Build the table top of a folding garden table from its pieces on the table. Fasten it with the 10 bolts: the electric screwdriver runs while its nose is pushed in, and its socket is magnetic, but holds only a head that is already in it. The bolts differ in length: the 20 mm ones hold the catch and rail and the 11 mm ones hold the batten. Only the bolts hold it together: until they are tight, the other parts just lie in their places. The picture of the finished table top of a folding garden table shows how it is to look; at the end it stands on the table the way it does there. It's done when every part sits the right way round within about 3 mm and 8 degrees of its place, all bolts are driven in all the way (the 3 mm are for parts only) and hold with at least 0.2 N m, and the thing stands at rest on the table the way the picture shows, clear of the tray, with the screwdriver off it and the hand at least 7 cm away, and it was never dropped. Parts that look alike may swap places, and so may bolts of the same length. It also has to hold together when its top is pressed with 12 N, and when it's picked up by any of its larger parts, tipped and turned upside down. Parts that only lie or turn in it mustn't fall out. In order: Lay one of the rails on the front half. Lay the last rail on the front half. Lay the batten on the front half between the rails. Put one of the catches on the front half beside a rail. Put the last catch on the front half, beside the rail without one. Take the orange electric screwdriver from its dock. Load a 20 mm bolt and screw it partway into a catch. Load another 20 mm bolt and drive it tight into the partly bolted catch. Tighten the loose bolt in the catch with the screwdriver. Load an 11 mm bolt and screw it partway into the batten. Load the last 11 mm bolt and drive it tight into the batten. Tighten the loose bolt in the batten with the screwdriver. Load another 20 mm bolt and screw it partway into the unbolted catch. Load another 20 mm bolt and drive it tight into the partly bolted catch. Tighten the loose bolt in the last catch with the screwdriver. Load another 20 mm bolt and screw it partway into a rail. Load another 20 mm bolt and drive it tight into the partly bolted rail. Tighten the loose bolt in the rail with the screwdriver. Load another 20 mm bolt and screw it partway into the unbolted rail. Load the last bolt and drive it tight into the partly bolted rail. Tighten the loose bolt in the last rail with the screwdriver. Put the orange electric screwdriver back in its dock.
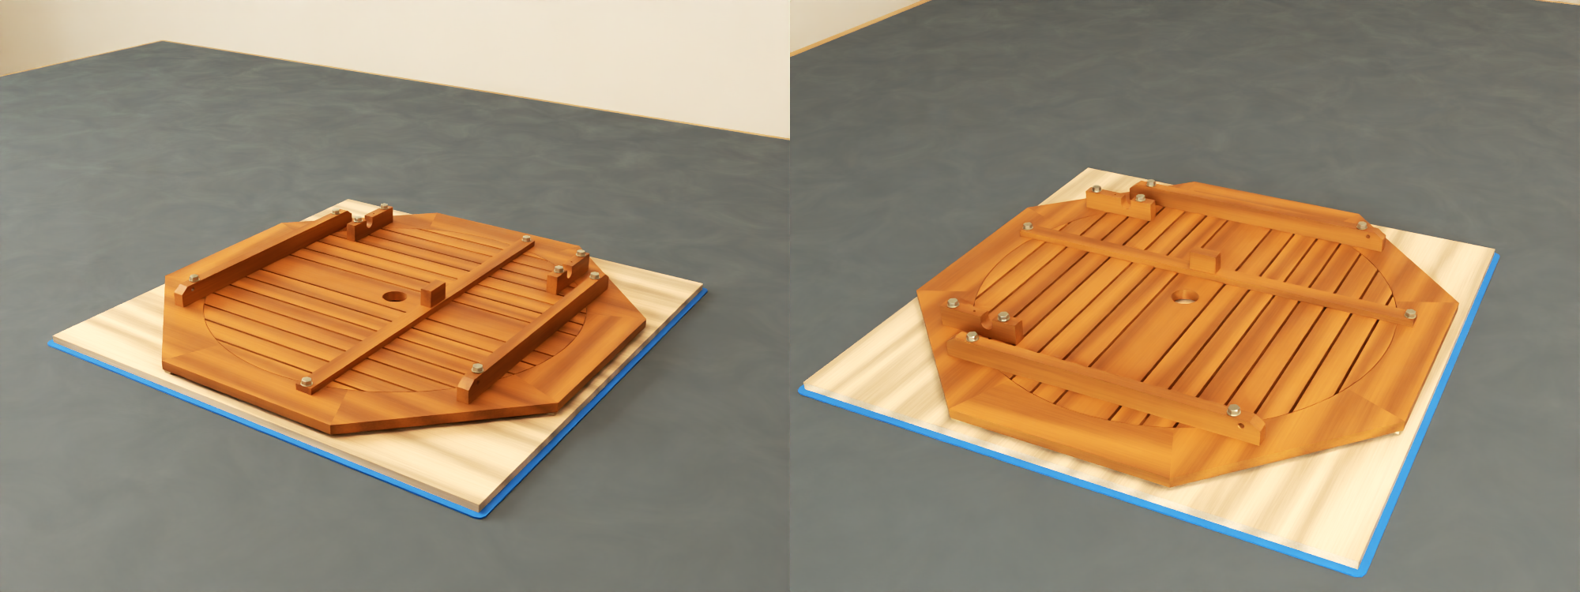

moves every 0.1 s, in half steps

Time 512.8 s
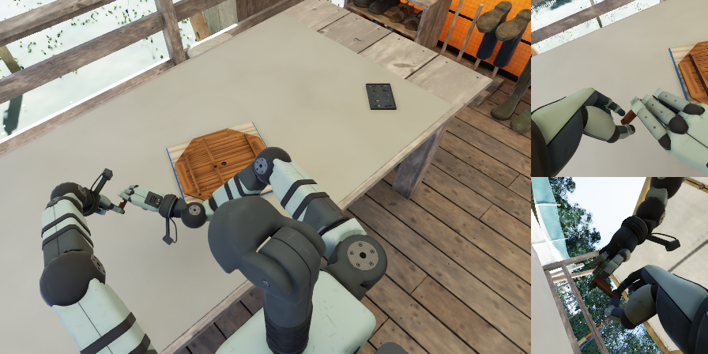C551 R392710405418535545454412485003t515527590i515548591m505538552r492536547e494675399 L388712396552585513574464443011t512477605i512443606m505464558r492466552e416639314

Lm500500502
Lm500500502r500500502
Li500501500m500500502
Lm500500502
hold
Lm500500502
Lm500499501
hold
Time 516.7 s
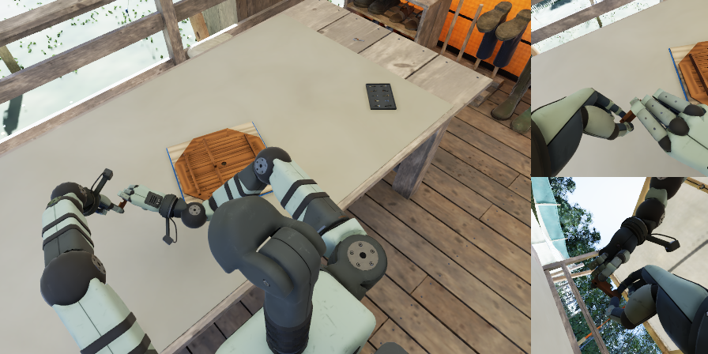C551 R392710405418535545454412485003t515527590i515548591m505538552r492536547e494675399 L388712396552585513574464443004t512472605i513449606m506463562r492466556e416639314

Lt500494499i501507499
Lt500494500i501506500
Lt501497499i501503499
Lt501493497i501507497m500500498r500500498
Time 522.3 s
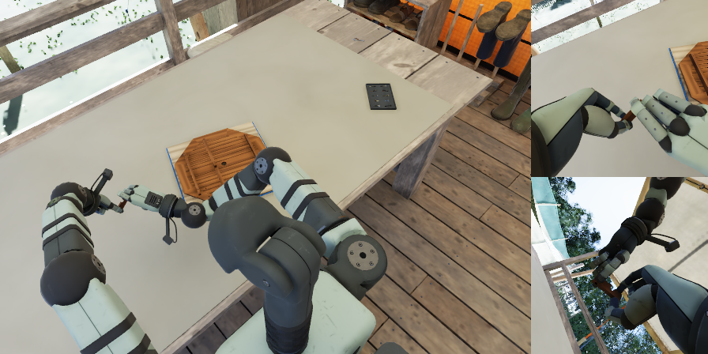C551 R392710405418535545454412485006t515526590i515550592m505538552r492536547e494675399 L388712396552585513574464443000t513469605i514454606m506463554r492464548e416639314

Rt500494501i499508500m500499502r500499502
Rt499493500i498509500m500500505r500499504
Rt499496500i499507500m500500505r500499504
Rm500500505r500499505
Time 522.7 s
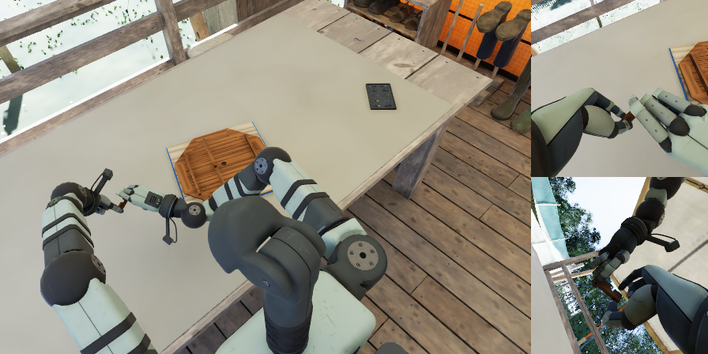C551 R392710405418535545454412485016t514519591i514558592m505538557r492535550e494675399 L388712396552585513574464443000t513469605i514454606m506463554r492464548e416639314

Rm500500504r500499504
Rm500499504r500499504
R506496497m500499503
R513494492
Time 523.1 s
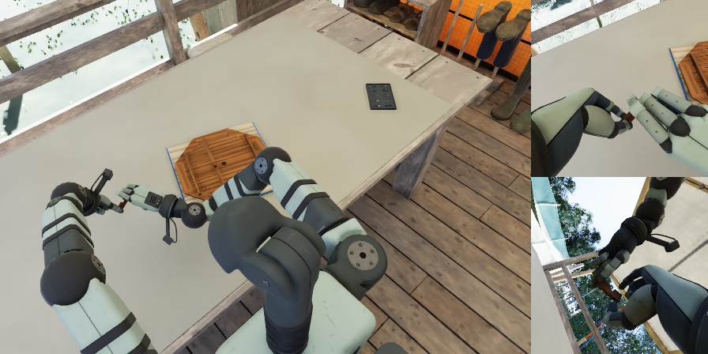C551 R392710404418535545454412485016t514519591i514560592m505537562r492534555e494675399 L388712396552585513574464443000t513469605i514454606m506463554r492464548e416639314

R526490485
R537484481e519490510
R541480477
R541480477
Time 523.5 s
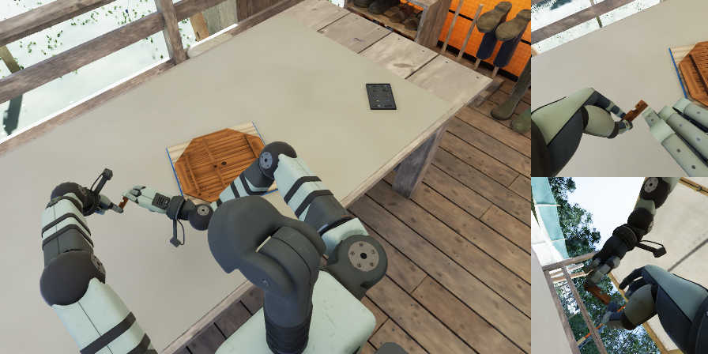C551 R398707401418535545454412486016t514519591i514560592m505536562r492534555e498672401 L388712396552585513574464443000t513469605i514454606m506463554r492464548e416639314

R533486482
R522492489
R511496493
hold
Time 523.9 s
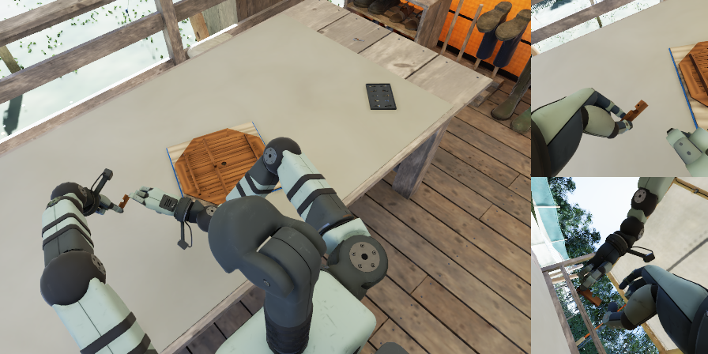C551 R404705398418535545454412485016t514519591i514560592m505536562r492534555e500670402 L388712396552585513574464443000t513469605i514454606m506463554r492464548e416639314

hold
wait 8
B500496500
B500488500
B500480500
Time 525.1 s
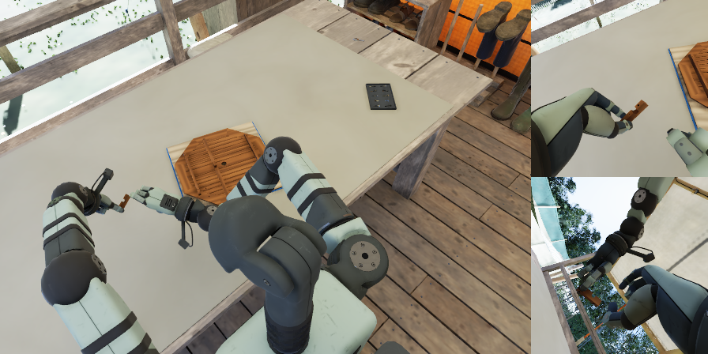C551 R405705399418535545454412485016t514519591i514560592m505536562r492534555e501670403 L389712397552584513574464443000t513469605i514454606m506463554r492464548e418639315

R508498503 B500472499
B500465499
B500459500
B499453500
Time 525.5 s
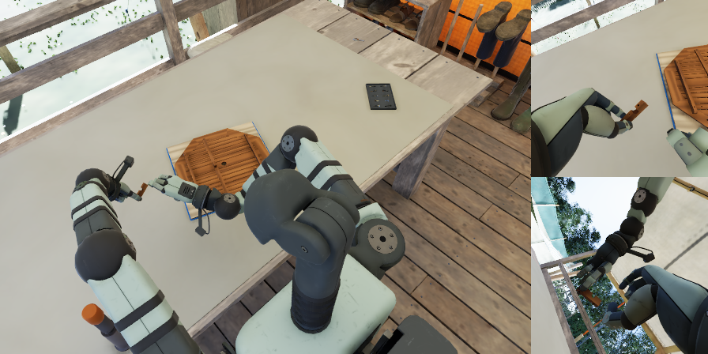C551 R414705408418535545454412485016t514519591i514560592m505536562r492534555e512670413 L399712406552585513574464443000t513469605i514454606m506463554r492464548e428639325

B499447499
B500441499
B500437499
B500434499
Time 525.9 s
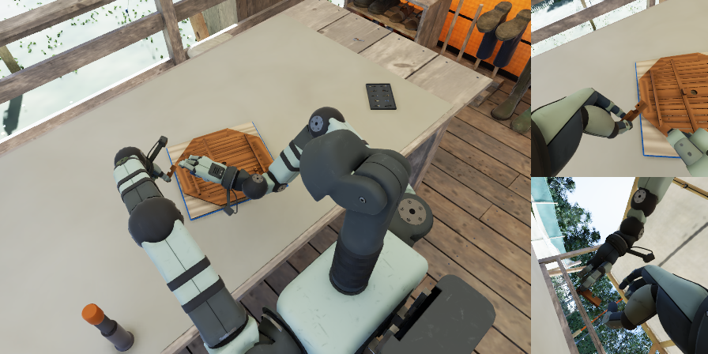C551 R435705426418535545454412486016t514519591i514560592m505536562r492534555e531670429 L419712424552585513574464443000t513469605i514454606m506463554r492464548e447639342

B499432499
B499431499
B499430499
B500429499
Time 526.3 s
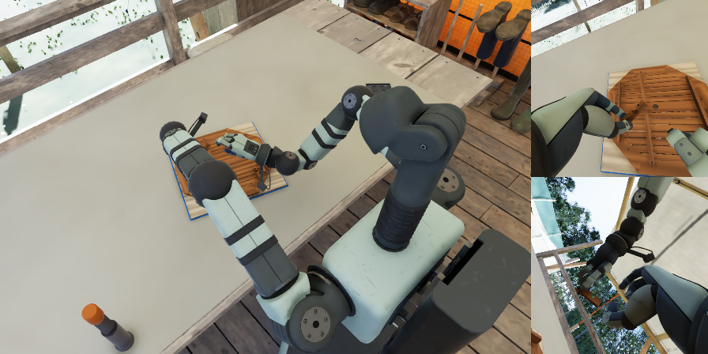C551 R458705446418535546454412486016t514519591i514560592m505536562r492534555e554670449 L442712444552585513573464442000t513469605i514454606m506463554r492464548e470639362

B500430499
B500432499
B500435499
B500439500
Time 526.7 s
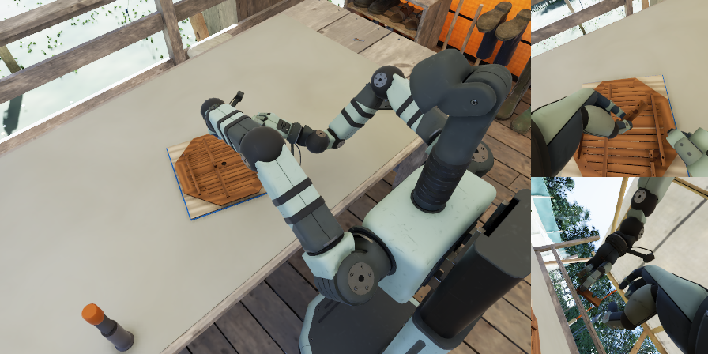C551 R478705464418535546454412486016t514519591i514560592m505536562r492534555e577670469 L462712462552585512573464442000t513469605i514454606m506463554r492464548e492639382

B499443500
B499448499
B500454499
B500460499
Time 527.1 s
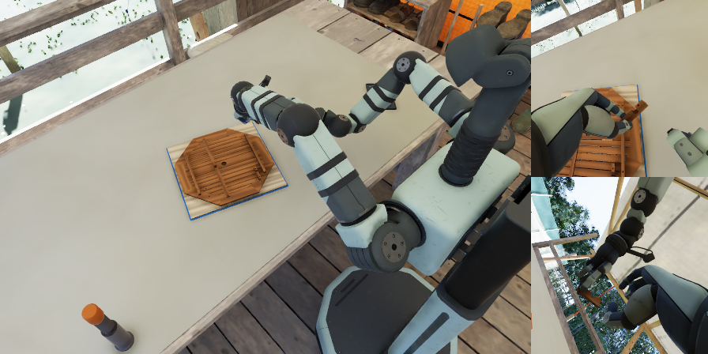C551 R497705480418535546454412486016t514519591i514560592m505536562r492534555e594670484 L481712478552585512573464442000t513469605i514454606m506463554r492464548e509639397

B500467500
B500474500
B500482500
B500490500
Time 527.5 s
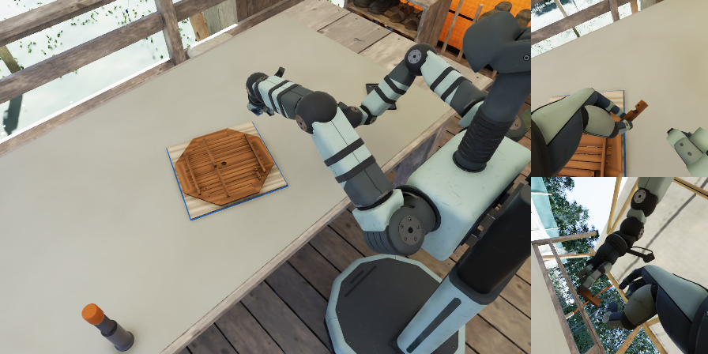C551 R507705489418535546454412486016t514519591i514560592m505536562r492534555e603670492 L492712488552585512573464442000t513469605i514454606m506463554r492464548e518639405

hold
hold
hold
hold
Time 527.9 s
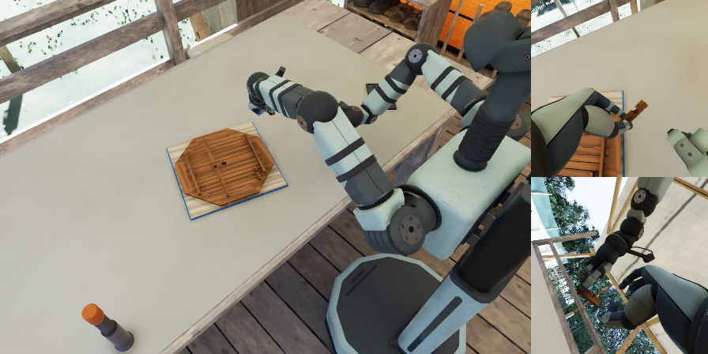C551 R507705489418535546454412486016t514519591i514560592m505536562r492534555e604670492 L492712488552585513573464442000t513469605i514454606m506463554r492464548e519639405

hold
hold
hold
hold
hold
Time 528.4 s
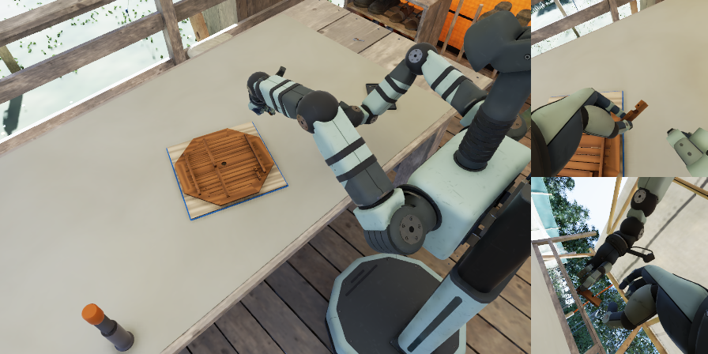C551 R508705490418535546454412486016t514519591i514560592m505536562r492534555e604670492 L492712488552585512573464442000t513469605i514454606m506463554r492464548e519639405

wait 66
R508498501498502498500 L499500494500498502500i501507498
R516498504497502496500 L494502487498494502500t501493498r500500501
R527498510491504491500 L485504476498490504500m500500501
R540498515488506486500 L476506465495486507500r500501501
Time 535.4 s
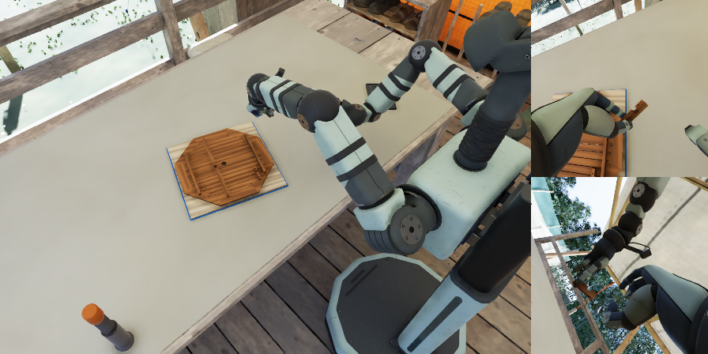C551 R511705491421540546451414490016t514519591i514560592m505536562r492534555e607667493 L490713485550586513576464446000t513469605i513453606m506463555r492464549e519638404

R556500521482510482500 L468510452493480511500t501494499i501507498r500501501
R565500527478512479500 L461512443490474513500m500500501
R569500527477512477500 L456516438488472513500t501494498
R569502527477512475500 L452518435488470513500i501506498m500500501r500500501
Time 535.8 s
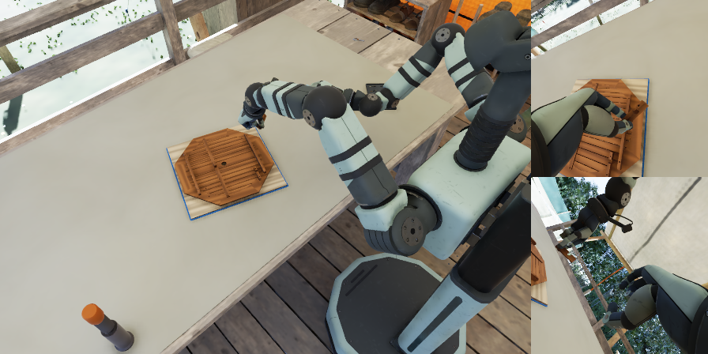C551 R524706497432558545438422507016t514519591i514560592m505536562r492534555e622655495 L481716474540590515587468463000t513469605i513454606m506463556r492465550e522633402

R569502529477512475500 L450520435488470515500
R571502531477512475500 L450520435488470515500
R571502531475514475500e575454479 L452518433488470515500m500500501
R569504531475514473500 L452516433488470515500
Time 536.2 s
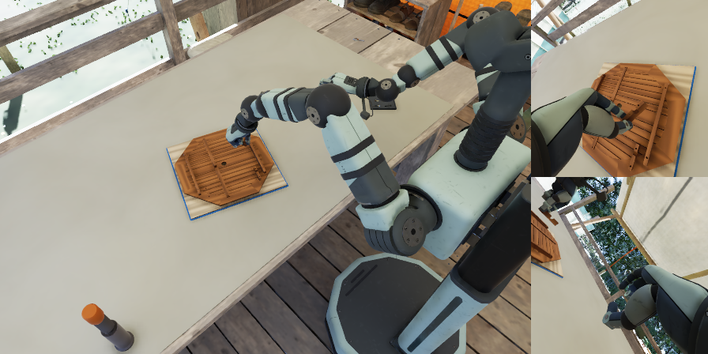C551 R539707503447576538427436525016t514519591i514560592m505536562r492534555e640644492 L470721460527595515596475486000t513469605i513454606m506463557r492465551e523632402

R569504531475514473500 L452516435490470515500
R570504533475514473500 L452518437488470515500
R568502533475514475500 L452520437488470515500
R566502533477514475500 L453518440488470515500
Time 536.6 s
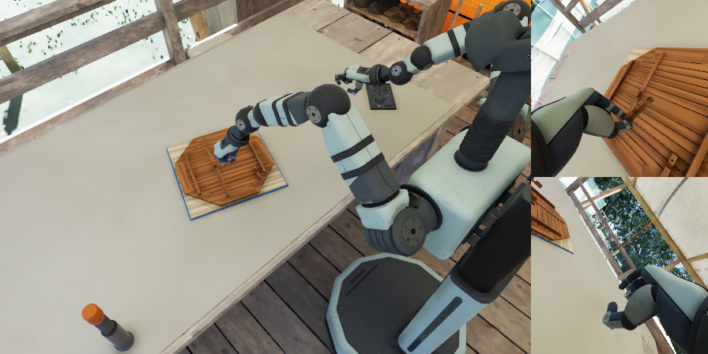C551 R555708510466590527420457543016t514519591i514560592m505536562r492534555e651637486 L458725447513598511598486510000t513469605i513454606m506463557r492465551e523634404

R566502533477514473500 L454518438488470515500
R568502533475512473500 L451518439488470515500
R567504531477512475500 L455520442490472513500
R563506528479512477500 L460520449490476513500
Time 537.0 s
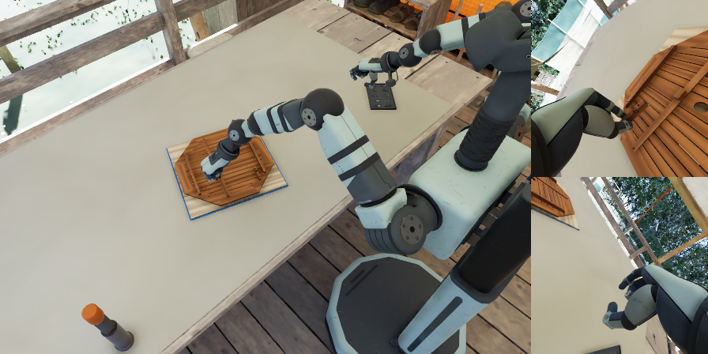C551 R568709516484598514419479555016t514519591i514560592m505536562r492534555e658633482 L449729435503600505595496530000t513469605i513454606m506463557r492465551e521639407

R553504523482510480500 L469526460493482509500
R544502518484508484500e502500496 L479532475495488505500
R531500512489506489500 L488532486498494504500
R517498506495504493500 L495530493500498502500
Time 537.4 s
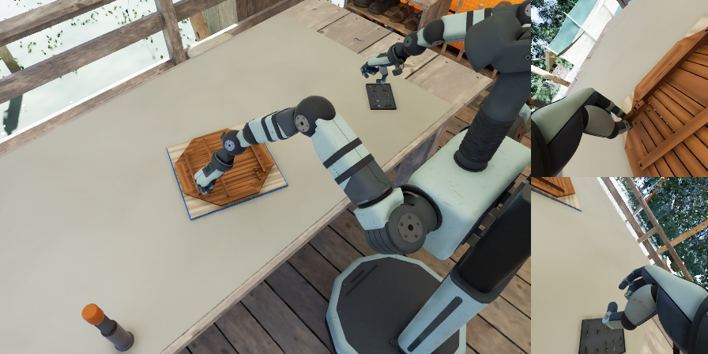C551 R580710521498600501422498563016t514519591i514560592m505536562r492534555e659633480 L442736428497600500591503541000t513469605i513454606m506463557r492465551e517646409

R508498501 L500524498
R502498498500500498500 L500520498
L500510498
L501504496
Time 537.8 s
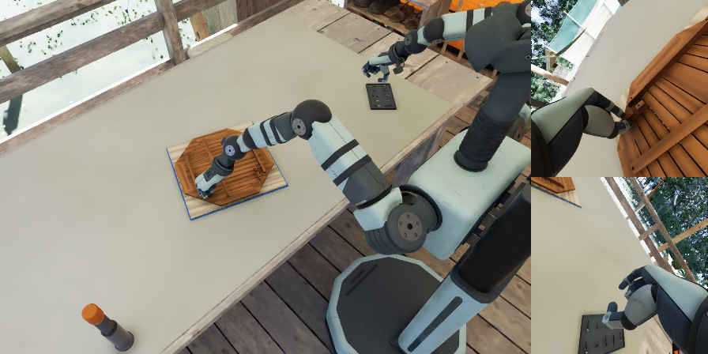C551 R581710522500600500422500563016t514519591i514560592m505536562r492534555e659632480 L442740428496600500591503541000t513469605i513454606m506463557r492465551e516649410

hold
hold
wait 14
Lt501495499
hold
